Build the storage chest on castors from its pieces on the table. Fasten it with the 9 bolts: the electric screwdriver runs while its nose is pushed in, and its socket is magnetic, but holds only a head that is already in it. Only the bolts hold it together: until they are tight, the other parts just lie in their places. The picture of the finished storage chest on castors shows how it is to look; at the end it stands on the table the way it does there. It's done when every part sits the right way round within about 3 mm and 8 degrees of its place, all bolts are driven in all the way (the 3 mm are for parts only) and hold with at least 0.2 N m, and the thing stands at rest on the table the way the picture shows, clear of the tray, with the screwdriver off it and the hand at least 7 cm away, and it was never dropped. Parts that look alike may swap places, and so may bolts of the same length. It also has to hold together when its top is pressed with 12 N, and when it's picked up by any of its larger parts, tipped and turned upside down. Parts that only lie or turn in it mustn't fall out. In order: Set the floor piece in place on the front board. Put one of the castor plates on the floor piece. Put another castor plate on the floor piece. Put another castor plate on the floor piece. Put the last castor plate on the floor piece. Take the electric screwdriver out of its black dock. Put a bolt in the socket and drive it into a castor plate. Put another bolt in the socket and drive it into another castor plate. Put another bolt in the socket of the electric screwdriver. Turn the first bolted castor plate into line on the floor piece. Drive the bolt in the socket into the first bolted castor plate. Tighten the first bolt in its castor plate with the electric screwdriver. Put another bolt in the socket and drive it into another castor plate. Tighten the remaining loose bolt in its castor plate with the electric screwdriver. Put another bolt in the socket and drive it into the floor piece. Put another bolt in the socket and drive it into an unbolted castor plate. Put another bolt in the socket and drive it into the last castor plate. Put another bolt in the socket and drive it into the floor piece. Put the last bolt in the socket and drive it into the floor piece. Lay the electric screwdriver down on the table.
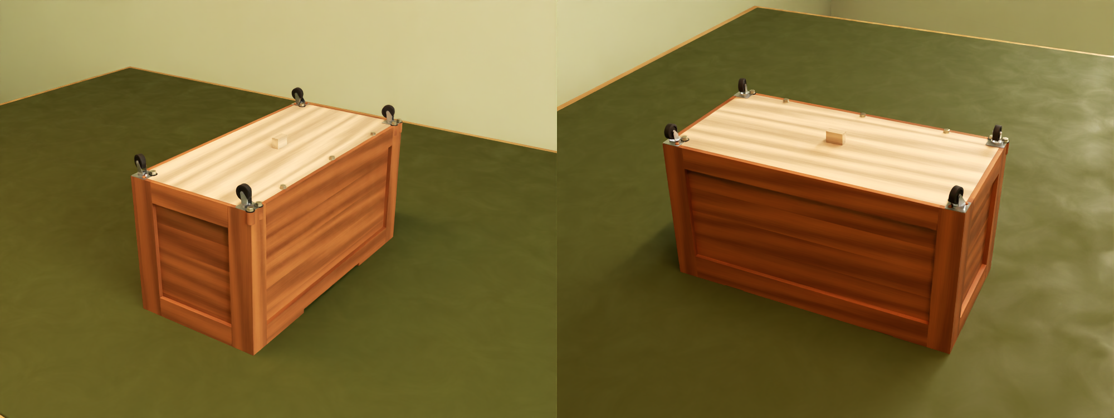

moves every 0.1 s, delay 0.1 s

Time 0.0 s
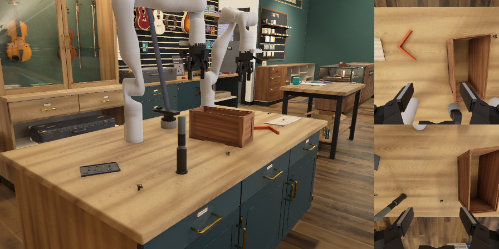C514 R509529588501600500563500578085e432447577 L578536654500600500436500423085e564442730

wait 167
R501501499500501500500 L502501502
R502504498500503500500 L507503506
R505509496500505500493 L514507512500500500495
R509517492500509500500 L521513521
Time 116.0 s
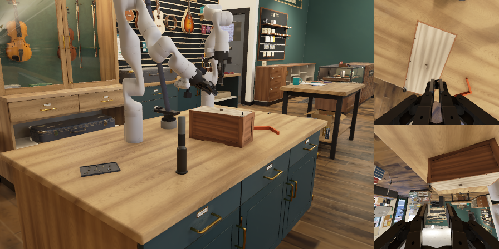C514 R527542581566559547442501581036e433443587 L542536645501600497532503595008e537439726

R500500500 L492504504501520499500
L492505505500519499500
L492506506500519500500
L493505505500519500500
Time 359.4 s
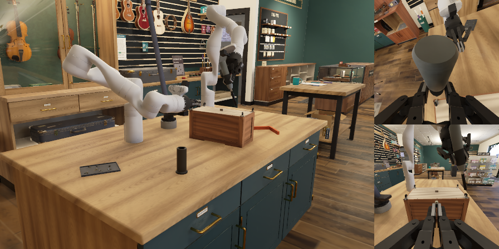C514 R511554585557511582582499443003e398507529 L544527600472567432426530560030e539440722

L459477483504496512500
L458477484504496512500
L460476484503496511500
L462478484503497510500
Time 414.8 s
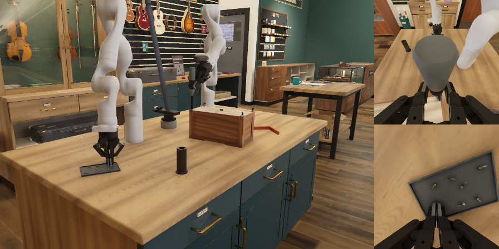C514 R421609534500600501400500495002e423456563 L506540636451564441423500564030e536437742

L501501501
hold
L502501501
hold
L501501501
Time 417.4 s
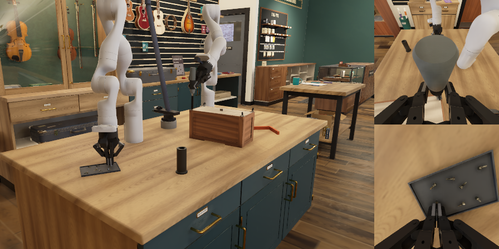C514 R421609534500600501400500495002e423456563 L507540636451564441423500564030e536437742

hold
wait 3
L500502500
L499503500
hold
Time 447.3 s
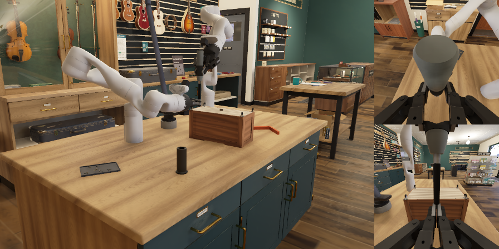C514 R511553585556511582582499443002e397509529 L514519586459564435415500553030e533443713

hold
hold
hold
hold
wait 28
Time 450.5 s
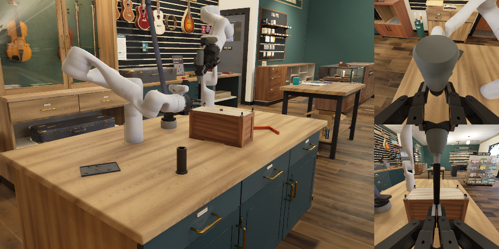C514 R511553585556511582582499443002e397509529 L514519586459563434415500553030e533443713

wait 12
R500500500500500500514
R500500500500500500503 L500499500
hold
hold
R498500497 L500494500
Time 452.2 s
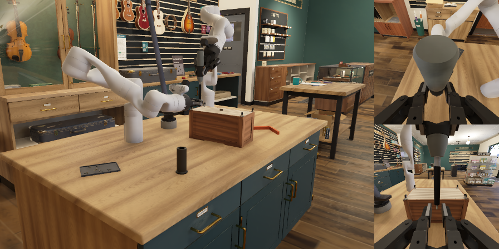C514 R511553585556511582582499443014e397509529 L514519586459565435415500553030e532443713

R494501491 L502492501
R489503484501501503500 L511492503499501500500
R484505478502501508500 L527497506500502500500e506500499
R483506477502501512500 L540505507500503500500
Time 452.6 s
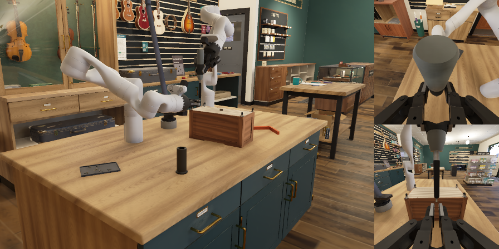C514 R508554580557512581582502443008e395507530 L517517587459564435416501554030e533443713

R483508479502502516500 L546509507500504500500
R484509482503503519500 L548512507500504500500
R486509484503503519500 L549514508500504500500
R487509486503504519500 L549514509500503501500
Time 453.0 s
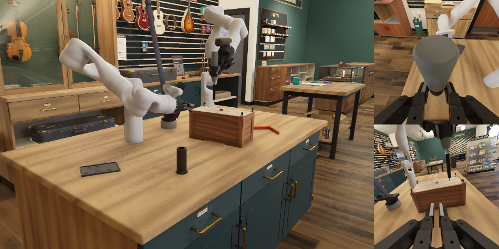C514 R501557572556522580577523440008e395497534 L536521590456564437419501558030e541445709

R488509487503504519500 L550514510500503501500
R487508487503505519500 L549513510500504500500
R487508487503505519500 L547512509500504500500
R488508486503506518500 L538514508500503500500
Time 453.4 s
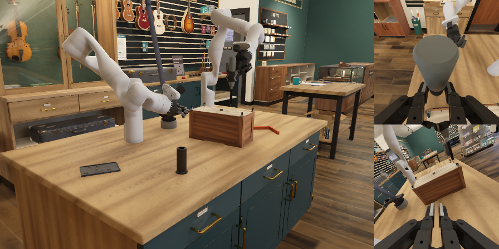C514 R496560566554533578563546437008e399488538 L557527594453564440422501562030e552449703

R489508486503506518500 L529516505500502500500
R488508486503507518500 L516516503
R488509486502507518500 L508513501
R487510486502508518500 L502507501
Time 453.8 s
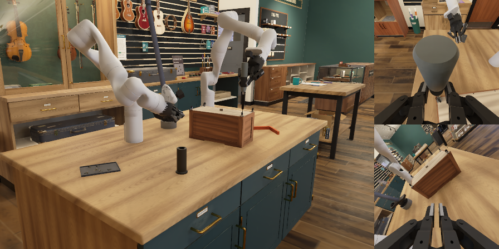C514 R491564560551543574542563434008e403481542 L567533596451564441424500565030e558453699

R487509487502508518500
R486508486502509518500 L500500500
R486507487501509517500
R486508488501510517500
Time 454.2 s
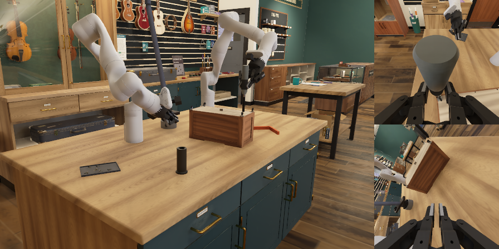C514 R485568554548554570516573433008e407475545 L567535596451564441423500564030e558453699

R487508488501510517500
R486508488502510516500
R485507488501511516500
R485508489501512516500
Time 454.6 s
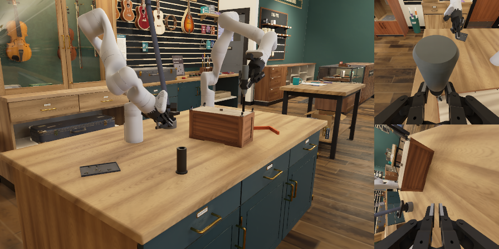C514 R479571549544563564488575435008e411470549 L567535596451565441423500564030e558453699

R486508490500512516500
R484509490500512515500
R484507490500512515500
R483508490500513515500
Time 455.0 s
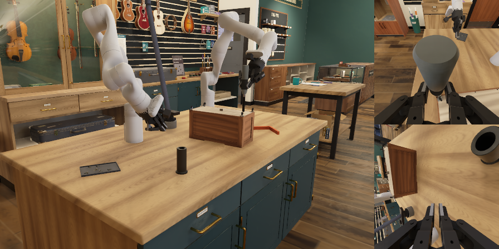C514 R473574545539572557460570440008e414466552 L567535596451564441423500564030e558453699

R484507490500513514500
R483507491500513514500
R484507492499514514500
R484508492499514514500
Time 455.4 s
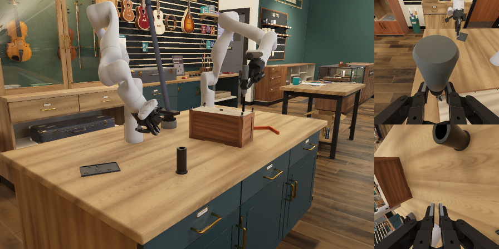C514 R466578541534579551436559451008e418462556 L567535596451564441423500564030e558453699

R483509492499515513500
R484509492499515513500
R483508491498515513500
R484507492498515512500
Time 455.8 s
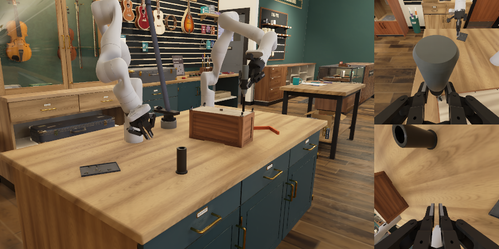C514 R459581537529586543417545467008e421459559 L567535596451564441423500564030e558453699

R483508492498515512500
R483507492497515511500
R482507493497516511500
R481508494497517511500
